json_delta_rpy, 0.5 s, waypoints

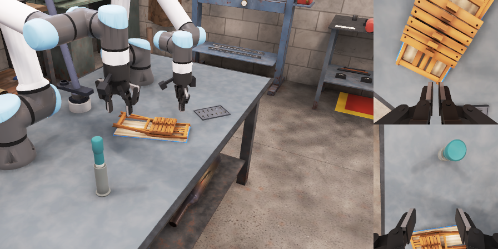R 484 -322 278, -1 0 -100, -99 -17 1, 56. L 503 64 119, 3 -3 -100, -73 68 -4, 8. Camera 1077 -1068 772, -38 78 -51, 89 45 3

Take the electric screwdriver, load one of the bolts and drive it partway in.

{"right": {"position": {"x": -12.6, "y": -53.2, "z": 11.0}, "rotation": {"roll": -0.4, "pitch": -0.2, "yaw": 31.3}}, "left": {"position": {"x": 29.6, "y": 81.0, "z": -4.7}, "rotation": {"roll": -5.1, "pitch": 1.0, "yaw": 43.7}, "grip": 0.10}}
